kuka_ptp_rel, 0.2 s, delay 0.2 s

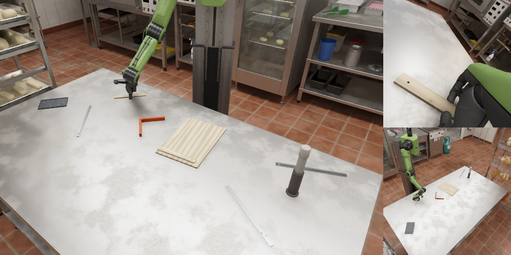R joints 13 22 47 -94 149, 301 -438 -4, -1 -5 -100, -93 -36 3, 8, tips 17 30 106, 18 62 108, 7 45 63, -10 43 56. Torso joints 857. Base. Camera 1676 164 845, -79 -14 -59, -17 99 0

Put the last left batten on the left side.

PTP_REL {A1 -0.79, A2 0.18, A3 2.44, A4 -1.73, A5 0.10}
GRIP(0.0)
